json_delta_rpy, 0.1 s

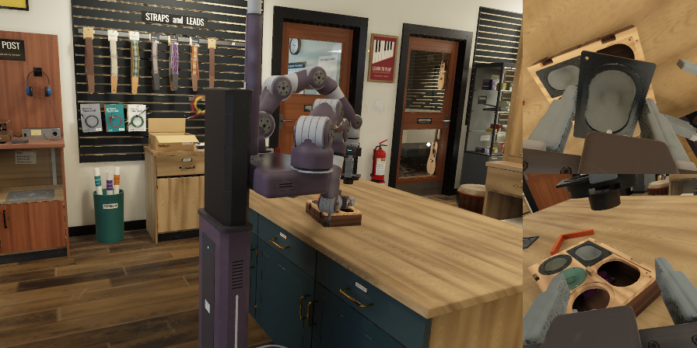R 419 118 126, 75 64 -14, 65 -76 1, 94. L 505 184 221, 0 0 -100, -68 -73 0, 68. Base. Camera -642 -1245 554, 44 88 -19, 90 -44 3

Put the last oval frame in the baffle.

{"left": {"position": {"x": -0.1, "y": -0.2, "z": -3.2}, "rotation": {"roll": 0.0, "pitch": 0.0, "yaw": 5.1}, "grip": 0.66}}
